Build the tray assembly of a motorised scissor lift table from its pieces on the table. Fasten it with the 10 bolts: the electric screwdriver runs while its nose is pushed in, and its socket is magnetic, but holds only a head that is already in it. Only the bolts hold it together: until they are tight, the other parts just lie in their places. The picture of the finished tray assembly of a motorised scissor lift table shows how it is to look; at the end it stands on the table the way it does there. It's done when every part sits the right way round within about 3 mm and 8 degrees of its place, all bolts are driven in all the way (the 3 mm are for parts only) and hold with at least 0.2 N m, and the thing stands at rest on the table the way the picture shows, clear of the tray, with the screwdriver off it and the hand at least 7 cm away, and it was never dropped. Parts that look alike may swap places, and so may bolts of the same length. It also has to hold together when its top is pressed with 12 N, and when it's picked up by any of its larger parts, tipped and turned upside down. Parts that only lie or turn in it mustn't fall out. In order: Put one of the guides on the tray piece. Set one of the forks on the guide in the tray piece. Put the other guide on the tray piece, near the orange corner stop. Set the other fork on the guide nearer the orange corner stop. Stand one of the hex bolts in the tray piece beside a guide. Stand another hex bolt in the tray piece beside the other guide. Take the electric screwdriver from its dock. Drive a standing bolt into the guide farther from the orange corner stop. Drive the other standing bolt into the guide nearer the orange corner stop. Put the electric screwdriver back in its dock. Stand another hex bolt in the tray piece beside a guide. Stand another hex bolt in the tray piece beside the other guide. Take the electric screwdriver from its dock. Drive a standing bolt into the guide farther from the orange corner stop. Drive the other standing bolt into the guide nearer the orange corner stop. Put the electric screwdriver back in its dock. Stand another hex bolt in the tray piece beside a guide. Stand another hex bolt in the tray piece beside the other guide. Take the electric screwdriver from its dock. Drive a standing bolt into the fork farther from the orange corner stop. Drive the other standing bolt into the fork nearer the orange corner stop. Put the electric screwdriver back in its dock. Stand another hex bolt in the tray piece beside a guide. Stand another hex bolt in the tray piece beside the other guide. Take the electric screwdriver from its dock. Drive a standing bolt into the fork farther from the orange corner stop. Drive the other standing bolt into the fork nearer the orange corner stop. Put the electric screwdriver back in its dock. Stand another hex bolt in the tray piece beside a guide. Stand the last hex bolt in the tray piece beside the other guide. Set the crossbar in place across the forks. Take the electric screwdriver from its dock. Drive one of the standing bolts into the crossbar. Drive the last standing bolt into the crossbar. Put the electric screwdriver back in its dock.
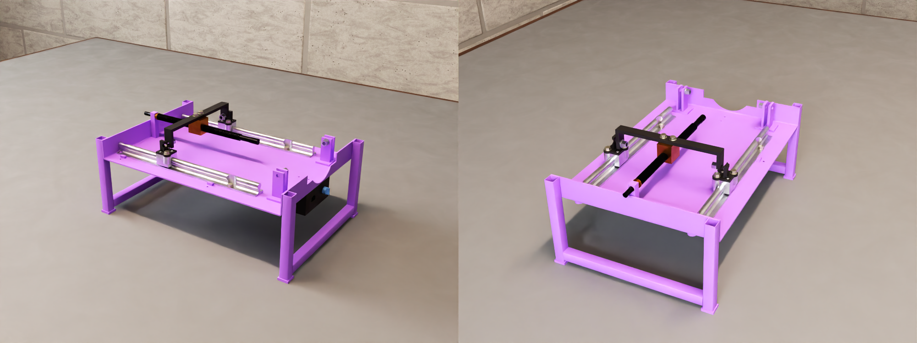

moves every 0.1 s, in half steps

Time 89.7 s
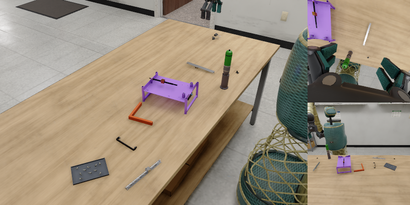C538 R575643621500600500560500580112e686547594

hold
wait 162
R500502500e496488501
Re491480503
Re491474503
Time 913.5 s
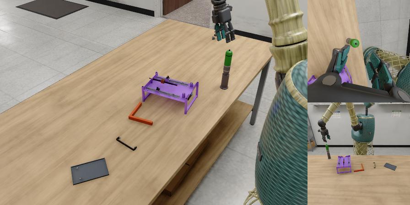C538 R591660587524596487548477416059e585527503

R525536512502446531503e545492509
R525538509504448527500e541496514
R523540506505454523500e536500518
R515544505505462520500e529504522
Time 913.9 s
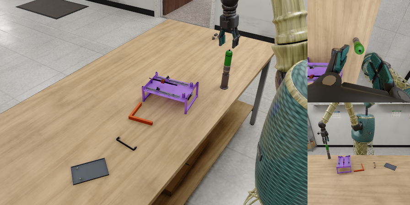C538 R596669589508600496579491439061e594526507

R514544503504468516500e524508525
R513544502504476510500e518510527
R508544500504484507505e504514527
R504548499e485520528
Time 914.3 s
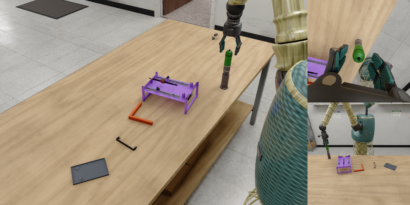C538 R598679590501600499588499453066e598528513

R501548499501498501497e473524529
R500548500e468526530
R500546500e465526530
R500542500e466526525
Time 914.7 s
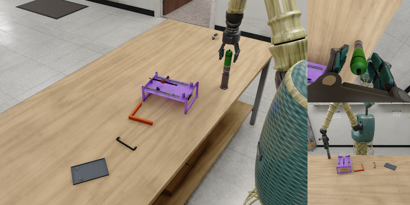C538 R598689590500600500588499453064e591534520

R500534500
R501524499e491514517
R501516499
R500510497
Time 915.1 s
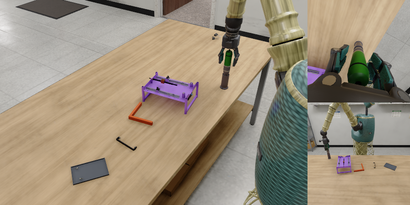C538 R599695590500600500588499453064e588538524

R500506497
hold
hold
hold
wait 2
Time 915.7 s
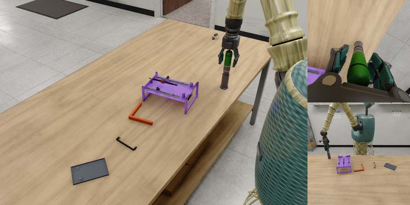C538 R599696590500600500588500453064e588538524

hold
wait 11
R499498499500498500460
R499498499500498500460
R501498499500500500460
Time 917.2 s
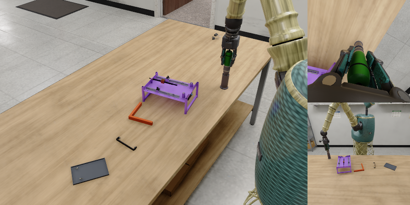C538 R598696590500600500589499454035e588538524

R501500499500500500465
hold
hold
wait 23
R501496499
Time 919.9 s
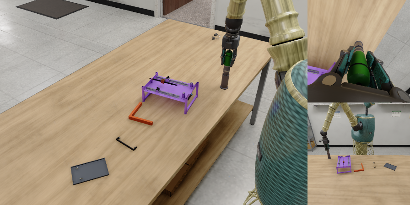C538 R599696590500600500589500454035e589538524

R500492497
R500484497
R499476496
R497468497
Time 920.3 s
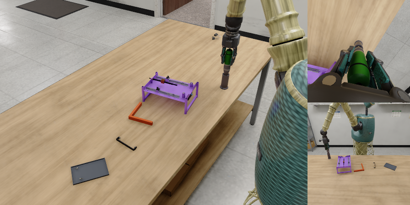C538 R598693590500600499589499454035e588537522

R499456499
R500446497e481480460
R499440496e466482453
R499436496
